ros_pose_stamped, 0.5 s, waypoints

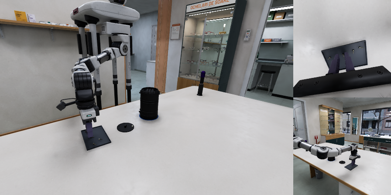R 715 -435 34, 0 0 -100, -99 16 0, 17. Base. Camera 1242 -581 377, -71 62 -34, 65 76 3
pose: {position: {x: 0.7147, y: -0.4352, z: 0.0341}, orientation: {x: -0.648, y: 0.762, z: 0.000, w: 0.001}}
gripper: {position: 0.0171}
base: {forward: 0.0000, left: 0.0000, turn_left: 0.000}

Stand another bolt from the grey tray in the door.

pose: {position: {x: 0.7128, y: -0.4373, z: 0.0151}, orientation: {x: -0.659, y: 0.752, z: -0.002, w: 0.001}}
